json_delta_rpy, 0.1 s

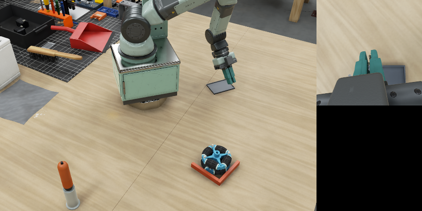R 78 386 70, 54 21 -81, 27 -96 -8, 8. Camera 1254 -290 1082, -72 20 -66, 27 96 0

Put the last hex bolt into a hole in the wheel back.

{"arm": {"position": {"x": 19.5, "y": -6.6, "z": 4.2}, "rotation": {"roll": 0.4, "pitch": 3.2, "yaw": -0.6}, "grip": 0.06}}
